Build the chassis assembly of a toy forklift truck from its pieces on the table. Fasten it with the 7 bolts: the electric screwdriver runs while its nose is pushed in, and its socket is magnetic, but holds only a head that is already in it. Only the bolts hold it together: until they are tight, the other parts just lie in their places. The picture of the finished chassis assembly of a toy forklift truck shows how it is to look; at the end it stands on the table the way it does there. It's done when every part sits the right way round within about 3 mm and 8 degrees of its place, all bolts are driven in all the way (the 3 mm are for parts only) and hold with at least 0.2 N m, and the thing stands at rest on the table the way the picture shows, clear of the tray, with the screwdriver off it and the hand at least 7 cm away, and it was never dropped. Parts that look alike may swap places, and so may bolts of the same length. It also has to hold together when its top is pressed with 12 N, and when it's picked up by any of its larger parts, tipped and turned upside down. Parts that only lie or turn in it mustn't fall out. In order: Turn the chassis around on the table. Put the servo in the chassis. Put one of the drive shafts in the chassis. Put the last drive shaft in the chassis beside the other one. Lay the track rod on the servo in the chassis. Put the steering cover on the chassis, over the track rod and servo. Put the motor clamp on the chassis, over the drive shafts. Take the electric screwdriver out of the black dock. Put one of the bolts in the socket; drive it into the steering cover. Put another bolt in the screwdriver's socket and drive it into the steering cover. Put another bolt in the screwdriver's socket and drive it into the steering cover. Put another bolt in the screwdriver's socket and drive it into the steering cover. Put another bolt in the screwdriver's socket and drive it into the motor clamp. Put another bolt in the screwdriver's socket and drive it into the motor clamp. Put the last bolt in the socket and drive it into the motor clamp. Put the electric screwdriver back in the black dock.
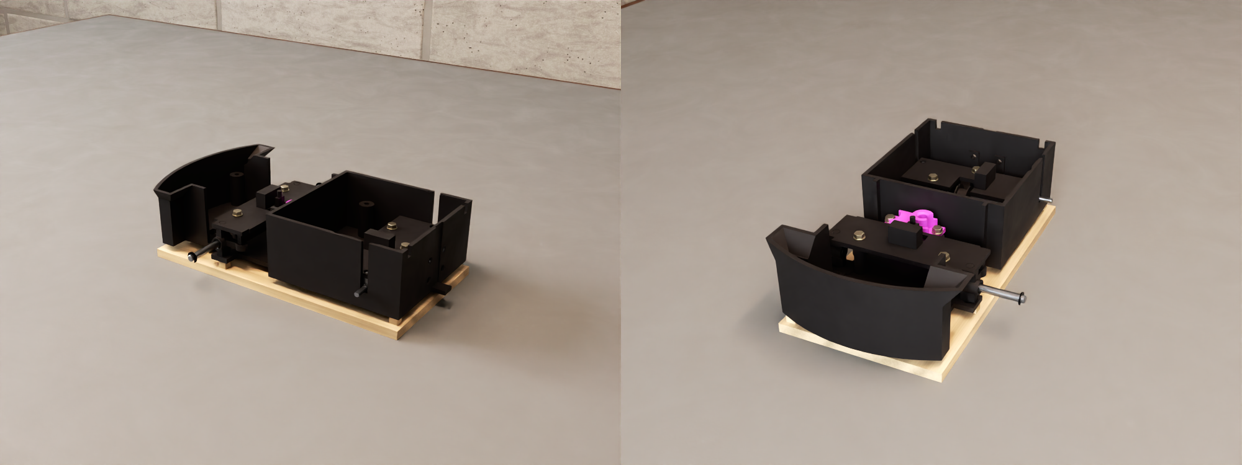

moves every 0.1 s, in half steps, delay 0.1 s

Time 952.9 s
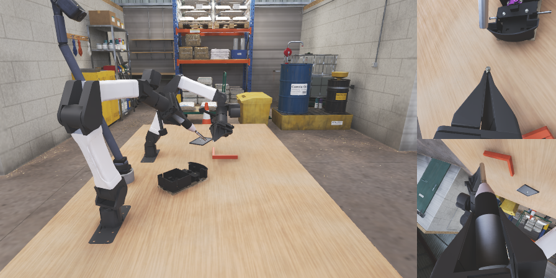C517 R476561509555551566420556524036 L504586532502564423444564552002

L469452459
L477448477489494500500
hold
L492464491
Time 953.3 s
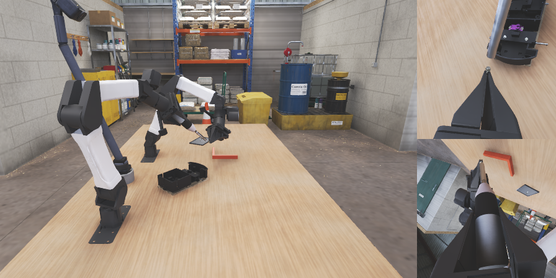C517 R476561509555551566420556524036 L499583525497561421433557547002

hold
hold
hold
hold
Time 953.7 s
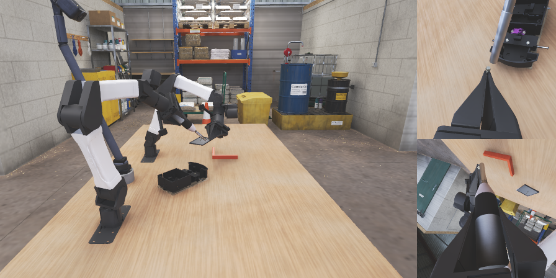C517 R476561509555551566420556524036 L499581525498560420433558545002

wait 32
L493492494498500494500
L494502496503498492500
L491510495504498494500
L487512495
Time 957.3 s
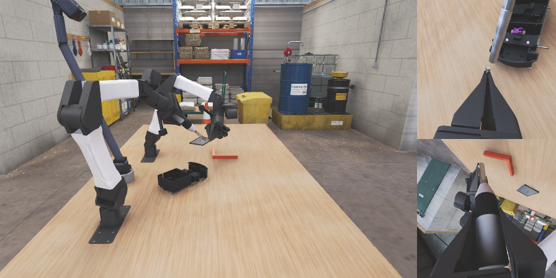C517 R475561509555551566420556524036 L499582524498560420432558545002

L490506496504498494500
L490500498
L495494498
hold
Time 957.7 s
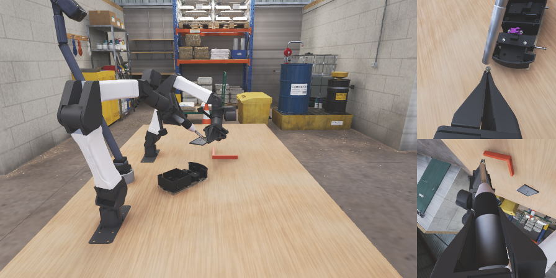C517 R475561509555551566420556524036 L497585524498561420432557545002

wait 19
R515426511525504483500 L496490495500500496500
R514430512524502485500 L498486494493502499500
R514432512 L497482493489502500500
L496478491487504499500
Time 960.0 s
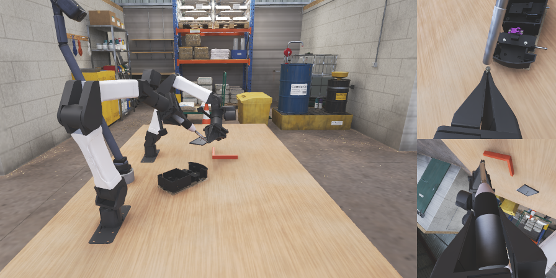C517 R476561509555551566420556524036 L497584524498560420432558545002

R512434512522502486500 L495474489487504501500
R513440510521502487500 L493472488487504501500
R513444510519504488500 L490470487486504502500
R515450509517504489500 L488468488486504504500
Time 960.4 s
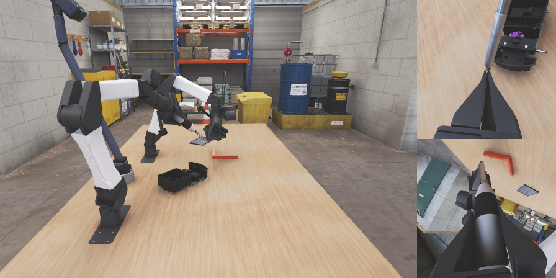C517 R476561509555551566420556524036 L497583523497557418432559543002

R516444513521504487500 L486470488
R517434519524502485500 L486470487488506503500
R516426523528502484500
R516422528530500483500
R516420528533504486500 L486472487
R519422524537510489500 L486472488
R520422522543518495500
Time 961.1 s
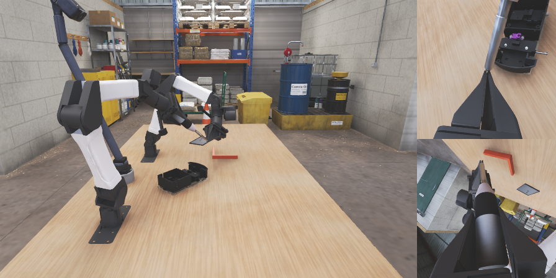C517 R476560509555551566421556524036 L497582523497557418432559543002

R520422522549526499500
R520420522556530504500
R522420521560534507500 L486474488
R523424518560538509500
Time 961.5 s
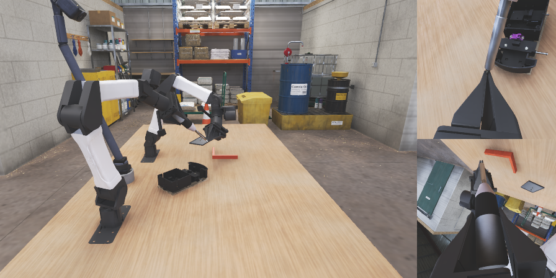C517 R476560509557549565420551532036 L497582523497556417432559543002

R521428515561540511500
R521430513562542513500
R523432512562544513500
R521432513562544513500
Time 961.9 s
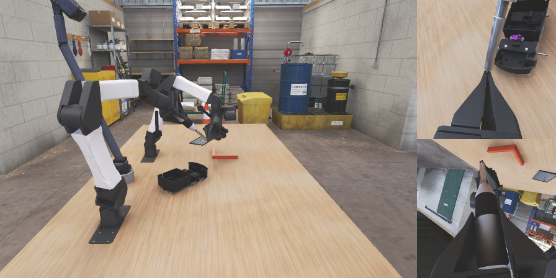C517 R476559509563546562422536552036 L496582523497556417431559543002

R521432513562544513500
R521440508558544514500
R519450503553544517500 L489478489492504501500
R517454499551544518500
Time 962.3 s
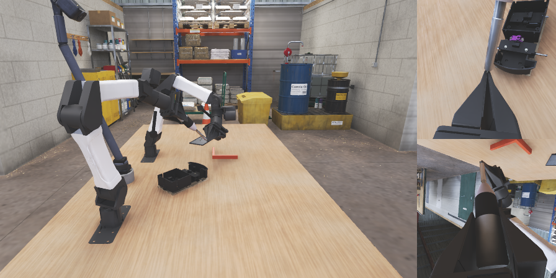C517 R477559509568544558429519568036 L496582523496556417431559543001

R515456500551544518500
R514456498551544518500
R514458498553544517500
R514458498553544517500
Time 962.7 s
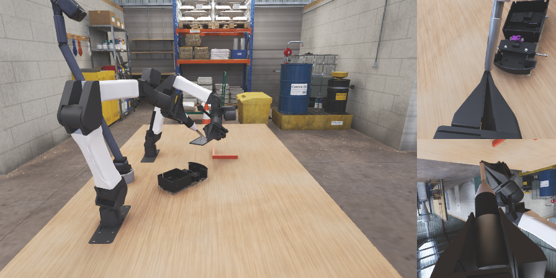C517 R477559508573543553441501580036 L496582523497556417431559542001

R514458498553542517500
R514458498552542515500
R514458496550540516500
R512458497547538513500
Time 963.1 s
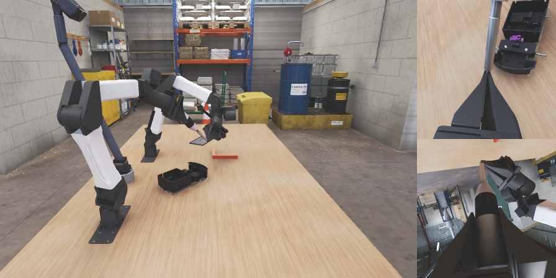C517 R478559508576543548455483588036 L496582523497556417431559543002

R513458499543534510500
R513458499537528506500
hold
hold
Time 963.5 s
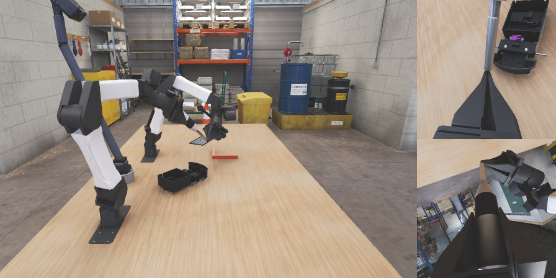C517 R478559508578544544466471589036 L496582523497556417431559543001

hold
hold
hold
hold
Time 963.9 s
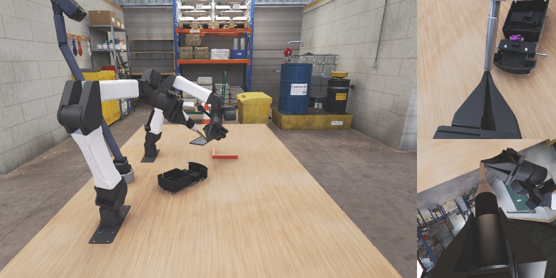C517 R478559507579544543469468589036 L496582523497556417431559543001

hold
hold
hold
R512456502
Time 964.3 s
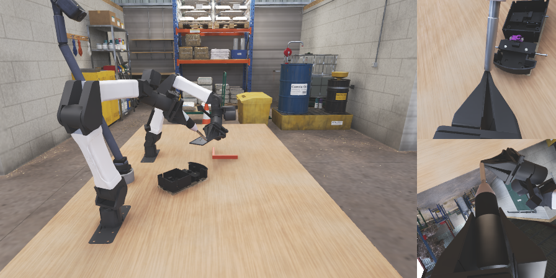C517 R478559507579544543470467589036 L496582523497556417431559543001

hold
hold
hold
hold
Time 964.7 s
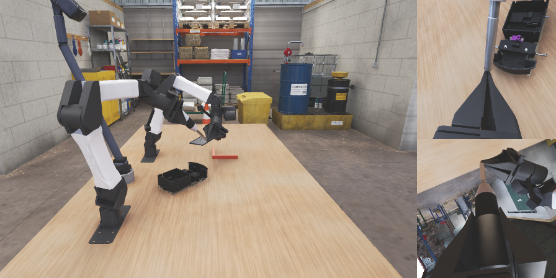C517 R478559507579544543470467589036 L496582523497556417431559543001

hold
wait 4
R513448505519506490500 L493484494496502500500
R512436508521502487500 L500492500499502498514
R513434510 L502494499499500498511
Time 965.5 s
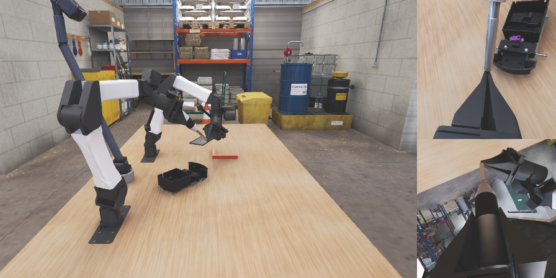C517 R478559507579544543470467590036 L496582523496556417431559543001

L502494499
R511434511522502486500
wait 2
R513434510 L500494500
L497494508500502500500
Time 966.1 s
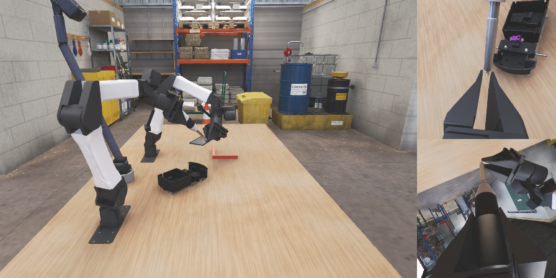C517 R478559507579544543470467590036 L497582523497556417431559542012

L494496518500504504500
L502492530498504505500
L516486539497500503500
L522486536
L515492526
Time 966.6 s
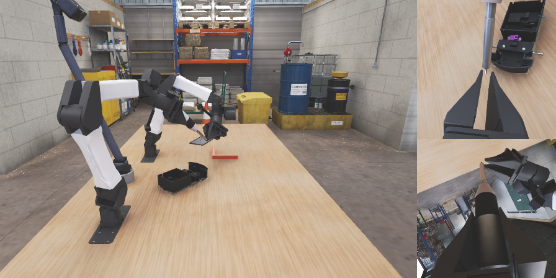C517 R478559507579544543470467590036 L498581527497556417432559543012

hold
hold
hold
hold
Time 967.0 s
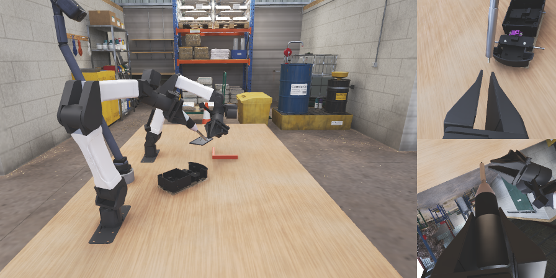C517 R478559507579544543470467590036 L498581529497557418431559543012

hold
hold
hold
hold
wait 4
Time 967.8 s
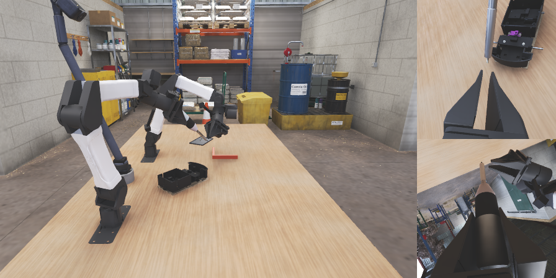C517 R478559507579544543470467590036 L498581529497557418431559543012

hold
hold
hold
hold
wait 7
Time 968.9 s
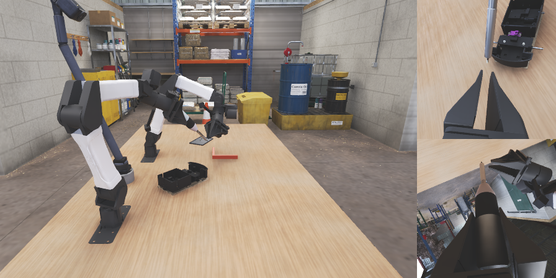C517 R478559507579544543470467590036 L498581529497557418431559543012

hold
R508434509521500487500
R494434502515494489500
R481436495509486492500
R479440481499482494500
R481444467494478496500
R486448458488474497500
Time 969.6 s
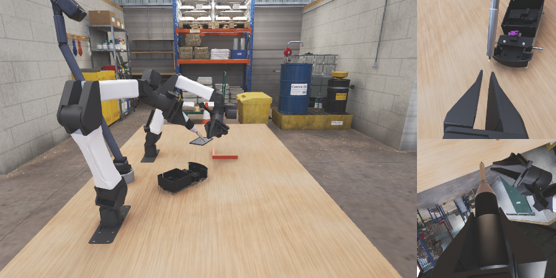C517 R476561506577547543466472590036 L498581529497557418431559543012

R489452455484470498500 L504500498498502501500
R492460449480468500500 L499514492511508485500
R487468449478464500500 L491534484526518469503
R478472448479460502500 L481552465538530456500
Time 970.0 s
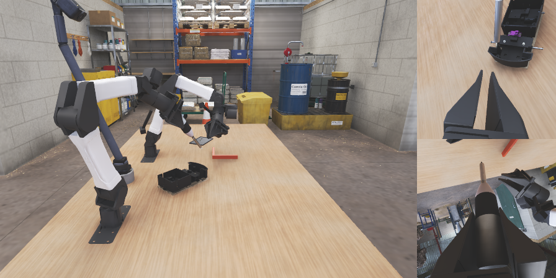C517 R475562500570556544459482589036 L498580529497557418432559543012

R473474446480458504500 L472564444545540446497
R468472446482456508500 L461564429546546439496
R467468447484454509500 L460558426545548433497
R461468449487454510500 L462552425542548430497
